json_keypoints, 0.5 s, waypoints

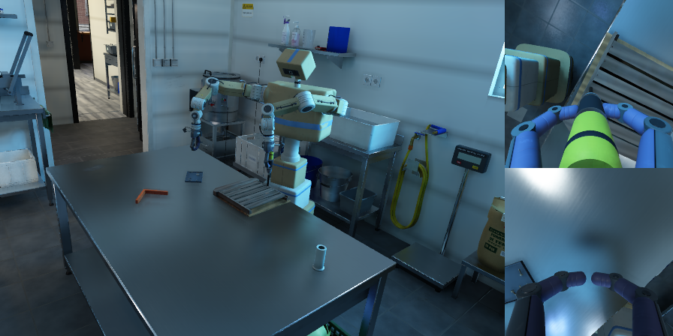R 377 -501 91, 0 -1 -100, -97 -25 0, 6, tips 0 -12 130, 0 11 131. L 447 82 157, -4 12 -99, 98 21 -1, 24, tips 0 22 130, 0 -18 129. Base. Camera 2135 961 894, -80 -47 -37, -53 85 7
{"right": {"points": [376.4, -499.9, 210.5, 389.2, -497.4, 90.5, 364.3, -503.9, 90.5], "thumb": [0.0, -11.7, 130.0], "index": [0.0, 10.7, 131.0]}, "left": {"points": [451.5, 66.9, 276.4, 468.4, 86.4, 157.2, 425.7, 77.0, 157.7], "thumb": [0.0, 21.9, 130.0], "index": [0.0, -18.5, 129.3]}, "base": [0.0, 0.0, 0.000]}

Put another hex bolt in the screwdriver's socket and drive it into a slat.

{"right": {"points": [376.6, -499.8, 210.4, 389.4, -497.4, 90.4, 364.5, -503.9, 90.4], "thumb": [0.0, -11.0, 129.6], "index": [0.0, 11.0, 131.1]}, "left": {"points": [450.7, 67.2, 270.0, 460.2, 85.2, 150.8, 432.0, 79.0, 151.1], "thumb": [0.0, 2.6, 118.7], "index": [0.0, 9.7, 108.5]}, "base": [0.0, -0.1, 0.000]}
